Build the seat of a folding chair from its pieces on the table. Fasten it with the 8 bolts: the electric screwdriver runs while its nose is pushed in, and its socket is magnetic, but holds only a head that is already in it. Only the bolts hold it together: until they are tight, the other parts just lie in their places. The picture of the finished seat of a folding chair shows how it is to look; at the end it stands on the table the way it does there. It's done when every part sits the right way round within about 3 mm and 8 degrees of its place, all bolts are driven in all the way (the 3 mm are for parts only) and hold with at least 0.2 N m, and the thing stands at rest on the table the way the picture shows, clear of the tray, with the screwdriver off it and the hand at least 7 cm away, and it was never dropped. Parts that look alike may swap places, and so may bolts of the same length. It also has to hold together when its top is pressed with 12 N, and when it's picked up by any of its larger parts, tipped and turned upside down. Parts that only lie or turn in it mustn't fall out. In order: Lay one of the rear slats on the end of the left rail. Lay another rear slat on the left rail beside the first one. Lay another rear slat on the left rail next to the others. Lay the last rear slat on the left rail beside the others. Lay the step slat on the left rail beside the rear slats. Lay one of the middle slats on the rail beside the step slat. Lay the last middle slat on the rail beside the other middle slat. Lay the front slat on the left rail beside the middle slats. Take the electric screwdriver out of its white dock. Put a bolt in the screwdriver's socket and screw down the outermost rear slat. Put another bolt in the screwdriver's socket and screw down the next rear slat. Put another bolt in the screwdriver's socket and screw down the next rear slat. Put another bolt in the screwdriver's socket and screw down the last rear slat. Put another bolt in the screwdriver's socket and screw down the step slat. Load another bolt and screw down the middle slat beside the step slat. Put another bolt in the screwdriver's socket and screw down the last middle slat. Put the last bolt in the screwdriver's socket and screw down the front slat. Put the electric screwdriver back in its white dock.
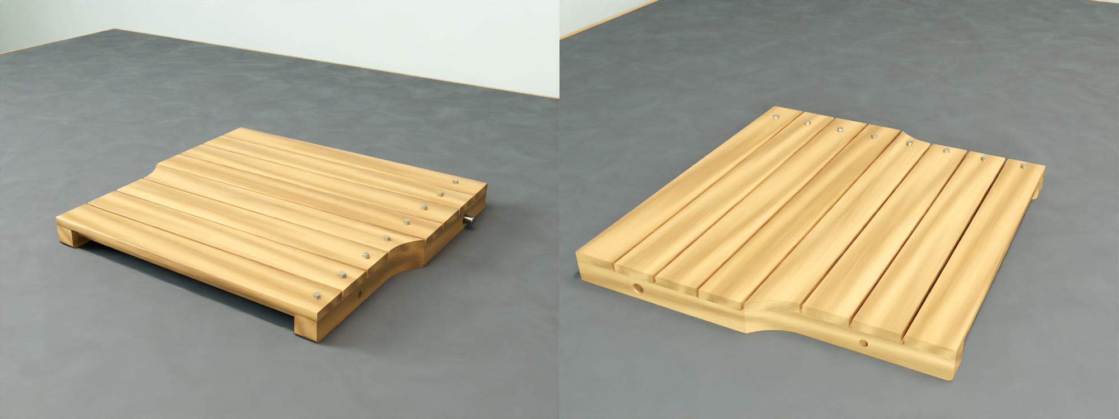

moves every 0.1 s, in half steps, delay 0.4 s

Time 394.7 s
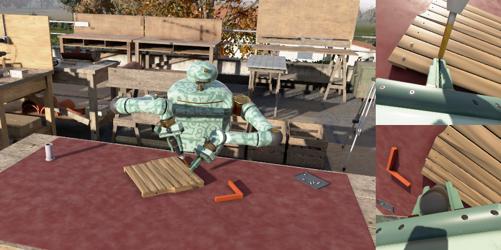C520 R489673631528596501418523553032e421630674 L507701640436565458443497582001e614668677

R499498508529558520500
R500498506527554519500
R502498505522544515500
R500496504513530510500
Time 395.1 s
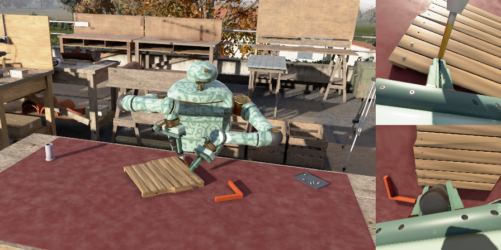C520 R489672633515598513449497586032e429626671 L507701640436565458443497582001e614668677

R500496504507514505500
hold
L499498502
hold
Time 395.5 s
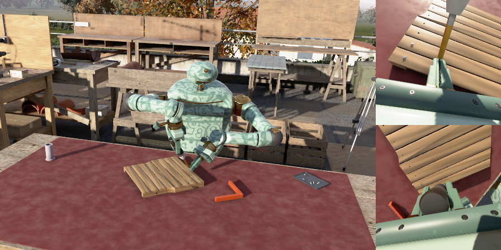C520 R490672635510597524479479595032e436624669 L507701640436565458443497582001e614668677

hold
hold
hold
hold
hold
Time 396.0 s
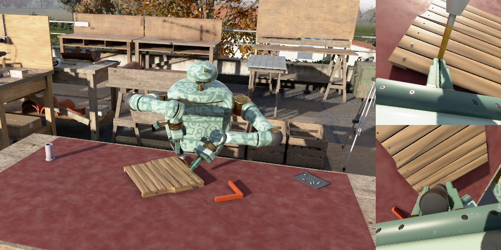C520 R490672635509596525483477596032e437624669 L507700640436565458443497582001e614668677

hold
hold
hold
hold
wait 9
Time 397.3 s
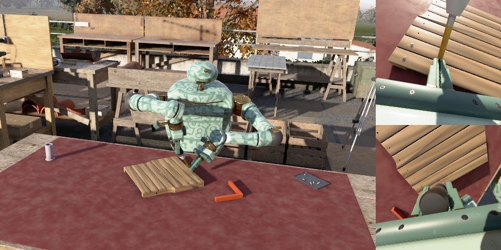C520 R490672635509596525483477596032e437624669 L507700640436564458443497582001e614668677

hold
hold
hold
hold
hold
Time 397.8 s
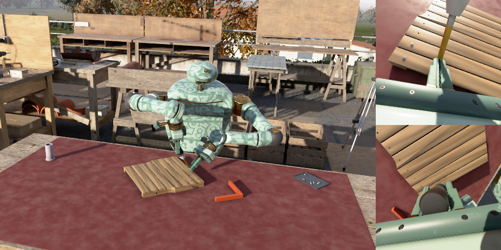C520 R490672635509596525483477596032e437624669 L507700640436564458443497582001e614668677

hold
hold
hold
hold
